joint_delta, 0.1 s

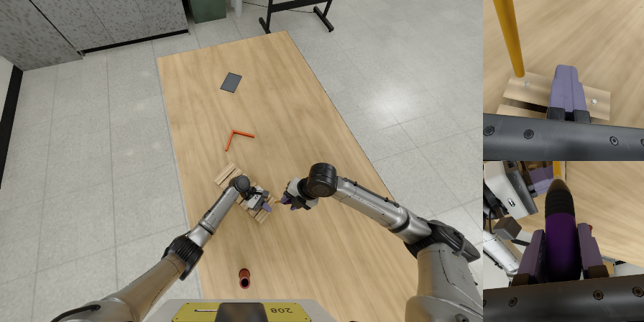R joints 27 50 -54 128 70 -87 96, 307 -172 987, -21 30 -93, -55 -82 -15, 31. L joints 10 -5 -35 68 67 -87 80, 300 -117 823, -53 -73 -43, -81 59 0, 0. Torso joints 491. Base. Head 0 69. Camera 216 0 1614, 37 0 -93, 0 -100 0

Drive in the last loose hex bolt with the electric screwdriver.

R506492500492500498498469 L499501500499498501499500 B500500500
